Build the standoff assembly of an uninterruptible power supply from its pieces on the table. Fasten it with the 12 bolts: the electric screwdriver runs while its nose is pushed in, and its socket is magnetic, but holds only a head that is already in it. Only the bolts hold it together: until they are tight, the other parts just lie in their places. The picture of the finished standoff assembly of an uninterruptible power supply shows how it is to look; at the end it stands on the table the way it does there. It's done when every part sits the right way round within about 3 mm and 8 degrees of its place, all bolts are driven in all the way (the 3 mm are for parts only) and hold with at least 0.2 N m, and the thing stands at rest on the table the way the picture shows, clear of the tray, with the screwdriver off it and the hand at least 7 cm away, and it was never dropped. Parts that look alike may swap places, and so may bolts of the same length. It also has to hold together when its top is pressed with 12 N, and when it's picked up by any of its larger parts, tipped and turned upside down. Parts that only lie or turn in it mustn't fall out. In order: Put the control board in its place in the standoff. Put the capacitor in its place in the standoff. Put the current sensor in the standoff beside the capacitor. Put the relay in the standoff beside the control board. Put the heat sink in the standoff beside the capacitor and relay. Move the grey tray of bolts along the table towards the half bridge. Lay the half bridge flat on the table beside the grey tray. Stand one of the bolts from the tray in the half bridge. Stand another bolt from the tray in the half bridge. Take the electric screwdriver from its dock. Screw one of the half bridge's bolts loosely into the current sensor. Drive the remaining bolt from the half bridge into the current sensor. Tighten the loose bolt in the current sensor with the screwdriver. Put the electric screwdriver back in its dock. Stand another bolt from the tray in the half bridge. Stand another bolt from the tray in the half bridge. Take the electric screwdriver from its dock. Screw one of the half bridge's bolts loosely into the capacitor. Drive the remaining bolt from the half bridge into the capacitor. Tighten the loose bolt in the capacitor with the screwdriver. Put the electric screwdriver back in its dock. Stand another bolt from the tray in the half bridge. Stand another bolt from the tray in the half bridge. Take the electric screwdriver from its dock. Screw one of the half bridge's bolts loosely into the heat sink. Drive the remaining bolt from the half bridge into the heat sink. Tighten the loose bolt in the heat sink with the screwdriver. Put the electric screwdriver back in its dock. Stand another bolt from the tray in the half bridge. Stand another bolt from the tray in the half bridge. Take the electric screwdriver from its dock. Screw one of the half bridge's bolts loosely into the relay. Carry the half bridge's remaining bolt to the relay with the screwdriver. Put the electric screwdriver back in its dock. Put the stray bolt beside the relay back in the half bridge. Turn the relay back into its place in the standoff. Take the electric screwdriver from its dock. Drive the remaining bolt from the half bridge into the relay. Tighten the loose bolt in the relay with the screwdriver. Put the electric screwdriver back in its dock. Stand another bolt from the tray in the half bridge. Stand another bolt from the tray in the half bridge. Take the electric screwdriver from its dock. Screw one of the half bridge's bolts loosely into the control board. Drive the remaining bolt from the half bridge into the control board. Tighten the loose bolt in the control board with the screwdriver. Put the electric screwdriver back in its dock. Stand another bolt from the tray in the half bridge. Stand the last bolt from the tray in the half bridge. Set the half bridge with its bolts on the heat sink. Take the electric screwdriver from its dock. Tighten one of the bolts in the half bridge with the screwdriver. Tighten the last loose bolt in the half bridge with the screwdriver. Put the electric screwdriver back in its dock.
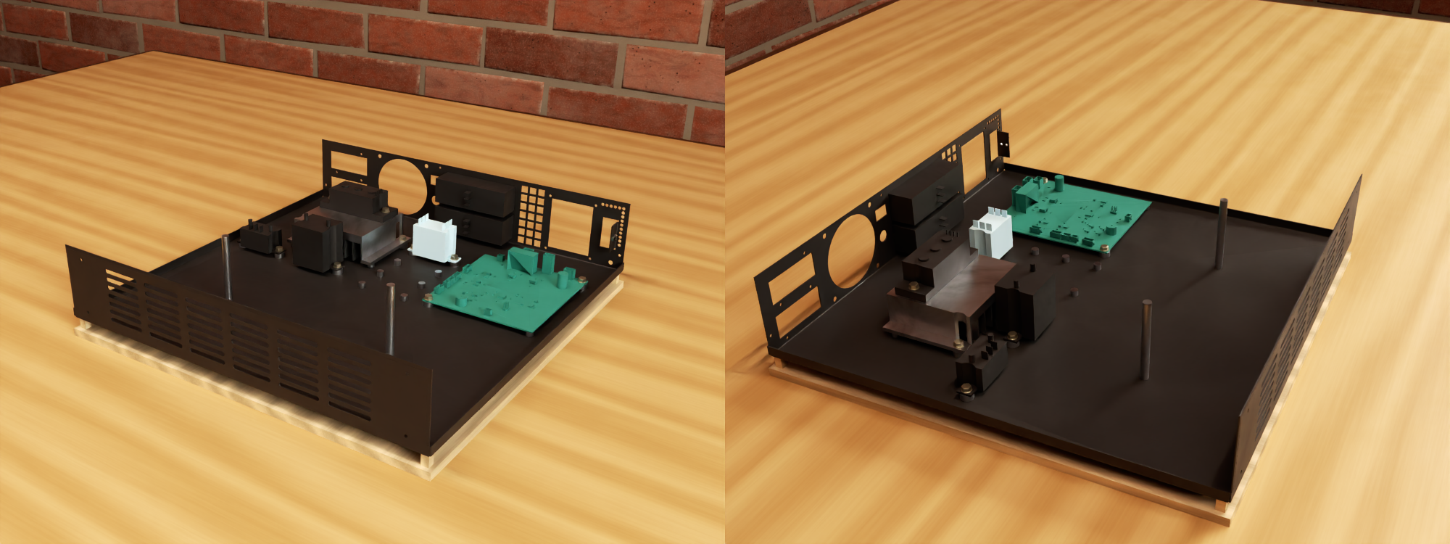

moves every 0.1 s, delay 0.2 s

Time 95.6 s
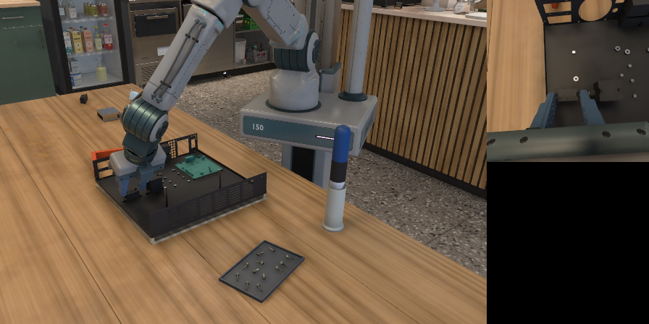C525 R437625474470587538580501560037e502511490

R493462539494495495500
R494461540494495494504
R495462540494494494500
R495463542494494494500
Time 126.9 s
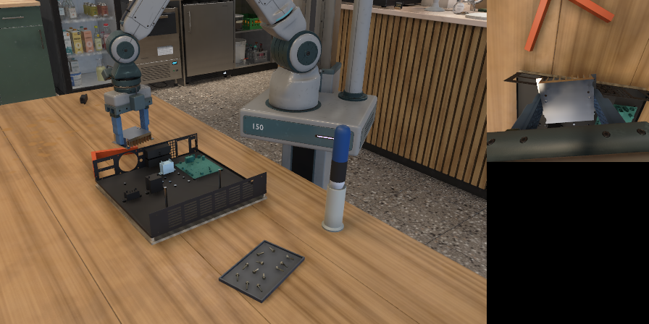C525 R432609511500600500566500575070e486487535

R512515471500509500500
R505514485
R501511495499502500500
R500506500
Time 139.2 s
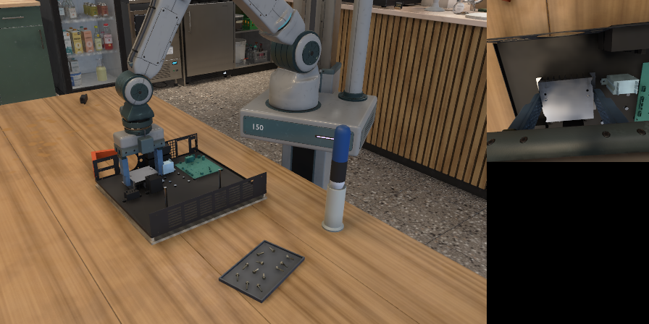C525 R440627493499600500580501560076e483497519

R499469500
R499466500
R500470499
R501479499
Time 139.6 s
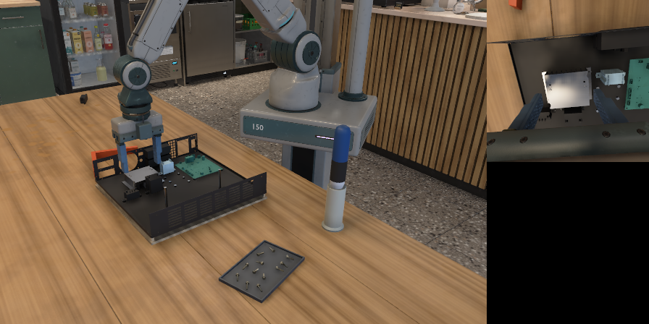C525 R440619493499600500580501560076e487492522

R501489500
hold
R500500500
hold
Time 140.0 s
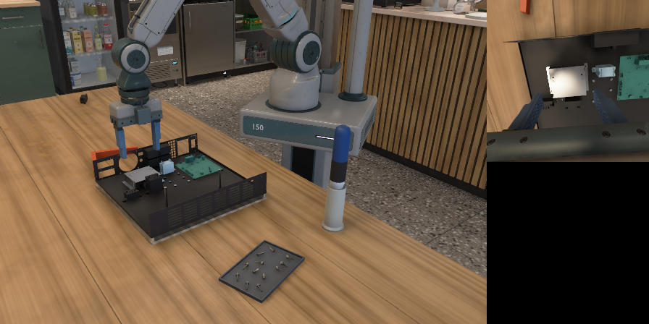C525 R440610493499600500580501560076e491488524

hold
R500500501
R499500501 B500500501
R499500501 B500500502
R499500501 B501500503
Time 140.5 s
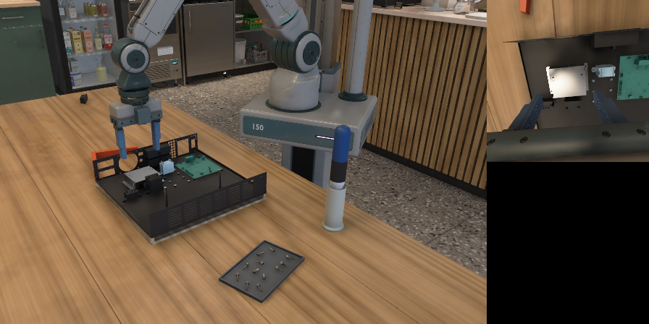C525 R440610492499600500580501560076e491488524

R500500502 B501500505
R499500503 B501500506
R499500503500501500500 B501500507
R498500504 B501500507
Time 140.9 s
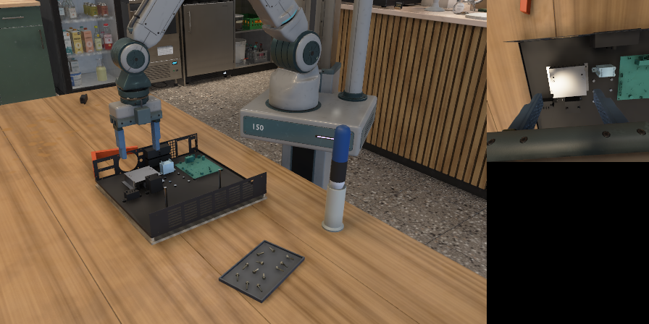C525 R440610492499600500580501560076e491488524

R497500505500501500500 B501500508
R496500507500502500500 B501500509
R496500508 B501500510
R496500508500502500500 B502500511
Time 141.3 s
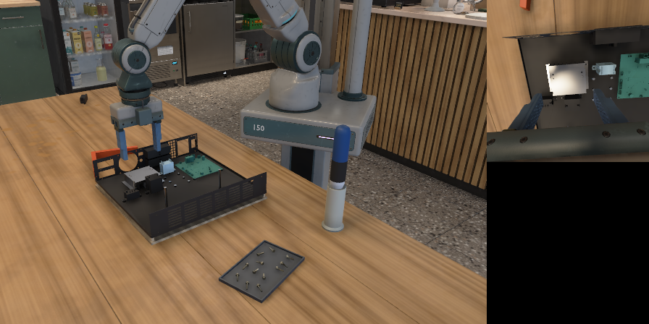C525 R440610491499600500579501561076e492488523

R495499509500502500500 B502500512
R494499509500502500500 B502500513
R494500510500502500500 B502500513
R494500511500502500500 B502500514
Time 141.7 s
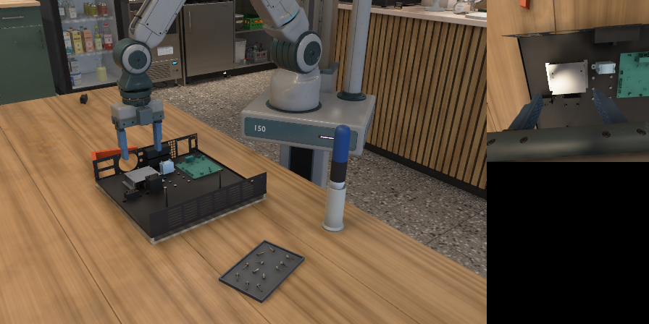C525 R441610491499600500579501561076e492488522

R493500512500503500500 B502500515
R493500512500503500500 B503500516
R493500513500503500500 B503500517
R492501514500503500500 B503500518
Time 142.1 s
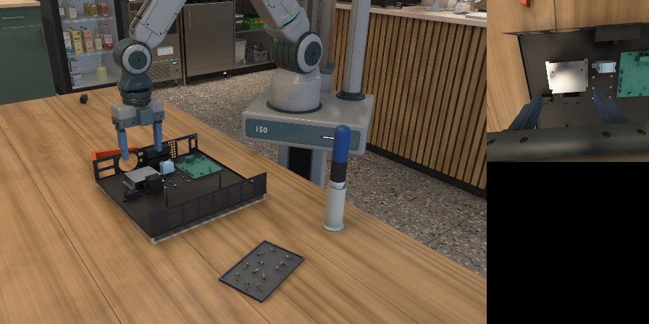C525 R441610490499600500579501561076e493487521

R492500515500503500500 B503500518
R491500515500503500500 B503500519
R490500516500504500500 B503500519
R490500517500504500500 B503500521
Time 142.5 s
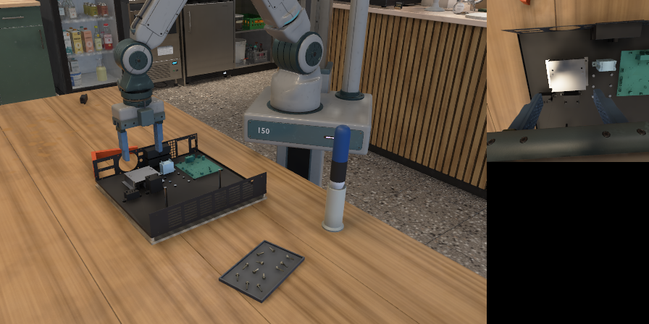C525 R442610490499600500578501562076e494487520

R490500518500504500500e493499510 B503500521
R490500517500504500500 B503500522
R489500518500504500500 B504500522
R489500519500504500500 B504500523
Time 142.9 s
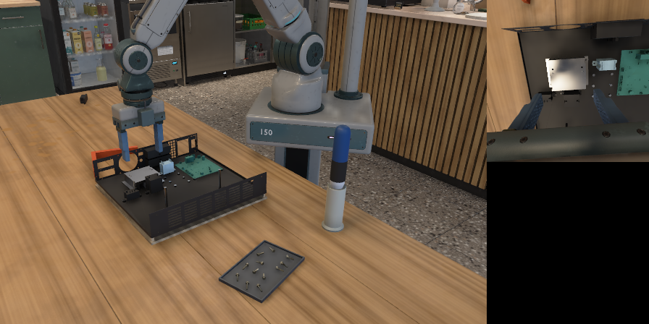C525 R442610489499600500578501562076e494487519

R489500520500504500500 B504500523
R488500520500505500500 B503500524
R488499520500505500500 B503500524
R487500520500505500500 B504500525
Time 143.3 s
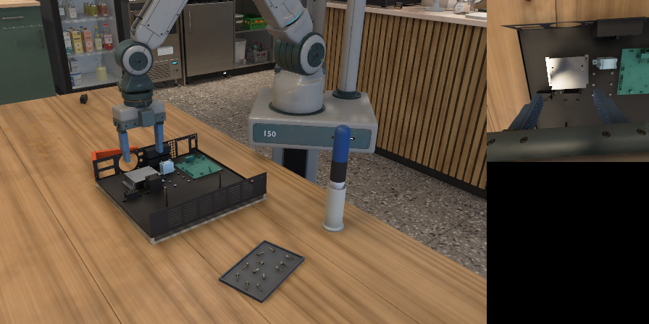C525 R442610489500600500578501563076e495487518

R487500521500505500500 B504500525
R487500521500505500500 B504500525
R487500522500505500500 B504500526
R487500523500505500500 B504500526
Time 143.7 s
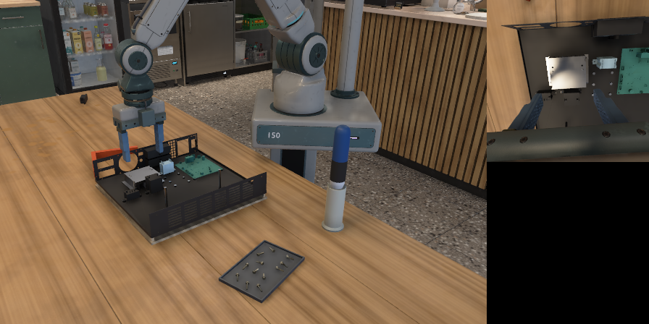C525 R442610489500600499578501562076e495487516

R487500522501505500500 B504500527
R486500523501505500500 B504500527
R486500523500505500500 B505500527
R486500523500505500500 B505500526
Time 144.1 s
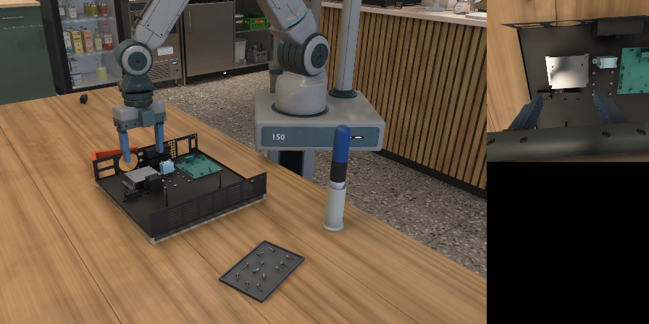C525 R443610489500600500578500563076e496487514

R486500523500505500500 B504500527
R486500523500505500500 B504500527
R486500524500505500500 B504500527
R486499523500506500500 B504500527
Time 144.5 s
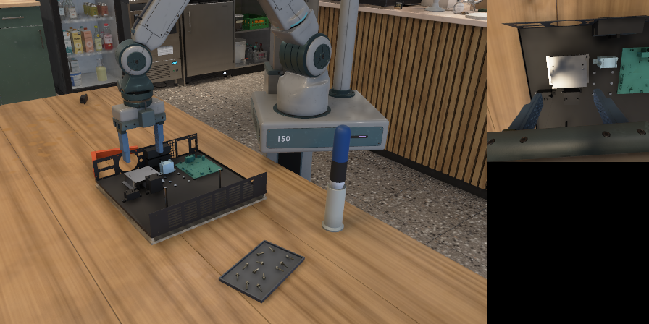C525 R442610488500600500578500563076e497487512

R486500523500506500500 B504500527
R486500524500505500500e491500512 B505500527
R485500524500505500500 B505500527
R485499523500505501500 B504500527
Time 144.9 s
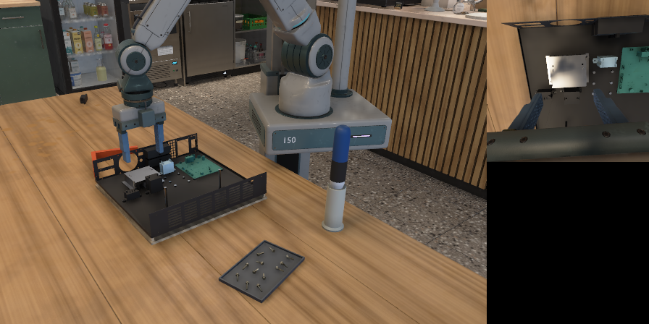C525 R443610488500600500578500563076e498488511

R486500523500505501500 B504500527
R486500523500506500500 B504500526
R486500523500506500500 B504500526
R486500523500505500500 B504500526
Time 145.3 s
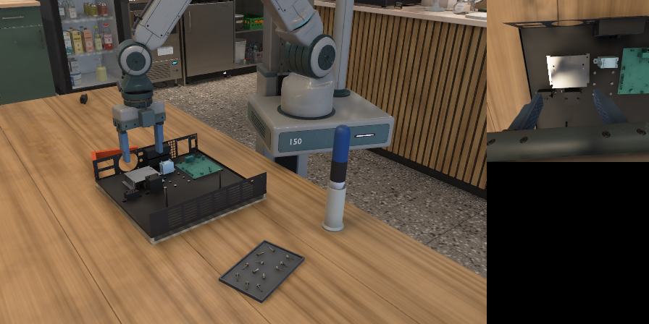C525 R442610488499600500577501563076e499488510

R486499523500505500500 B504500526
R486500522500505500500 B504500525
R486500522500505500500 B504500524
R487500523500505500500 B504500524
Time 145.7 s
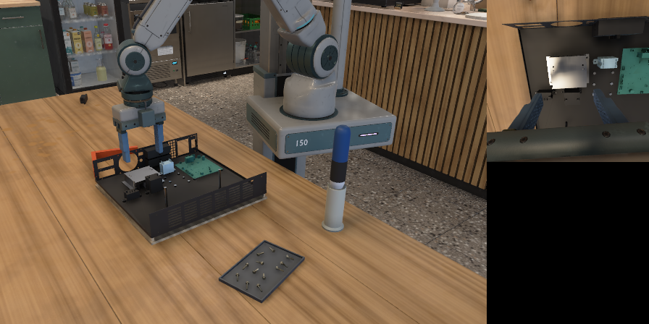C525 R442610488499600500578501563076e500488508

R487500521500505500500 B504500524
R488500521500505500500 B504500524
R488500520501505500500 B503500523
R488500521501505500500 B503500522
